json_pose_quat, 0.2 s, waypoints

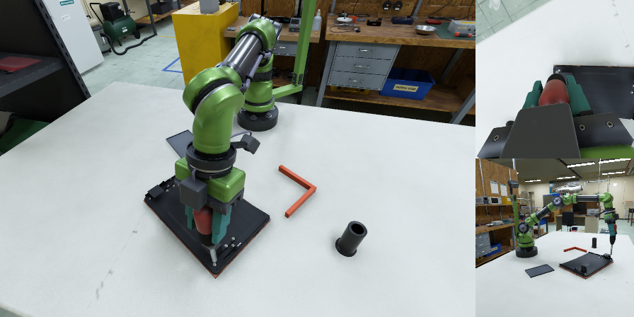R 471 -399 194, 12 -22 -97, -87 -50 0, 41. Camera 678 -441 542, -65 33 -69, 47 88 -2
{"arm": {"position": [0.471, -0.399, 0.194], "rotation": [0.064, 0.858, -0.498, 0.107], "gripper": 0.041}}

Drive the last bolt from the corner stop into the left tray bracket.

{"arm": {"position": [0.470, -0.399, 0.194], "rotation": [0.065, 0.858, -0.498, 0.107], "gripper": 0.031}}
